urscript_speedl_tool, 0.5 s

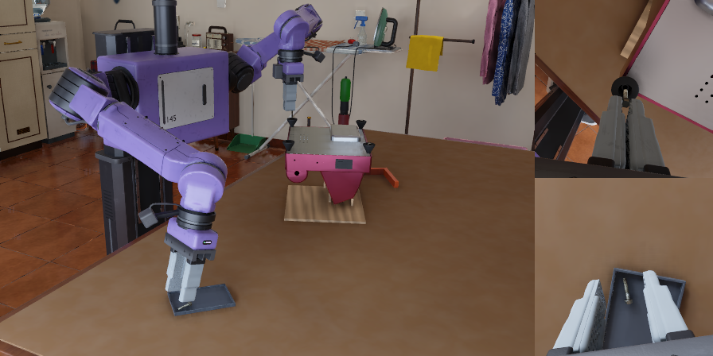R -150 543 946, -20 97 -16, -63 0 78, 38. L 65 344 1607, 0 100 0, 24 0 -97, 7. Base. Camera 587, 0 33 94, 100 -1 0

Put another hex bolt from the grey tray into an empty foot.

speedl(in_tool([0.000, 0.000, 0.000, 0.00, 0.00, 0.00]), a=5) # right
rq_move(153) # right
speedl(in_tool([0.001, -0.001, 0.012, 0.00, 0.00, 0.00]), a=5) # left
rq_move(255) # left
set_base([0.000, 0.000, 0.000])
